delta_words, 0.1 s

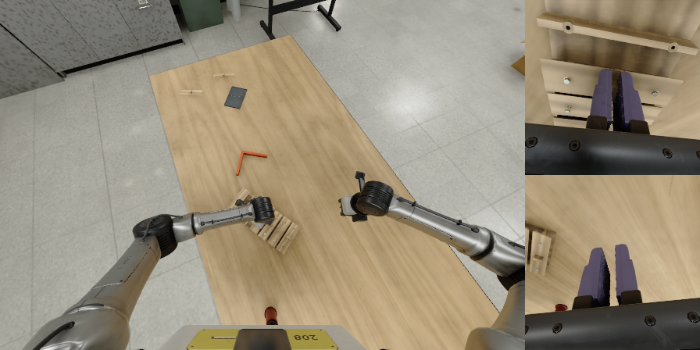R 301 663 126, 0 100 1, 100 0 0, 10. L -1 807 120, -1 100 -1, 59 1 81, 7. Base. Head 0 69. Camera 1612, 0 93 37, 100 0 0

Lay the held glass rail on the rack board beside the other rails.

R right 0 L down 2 close 7
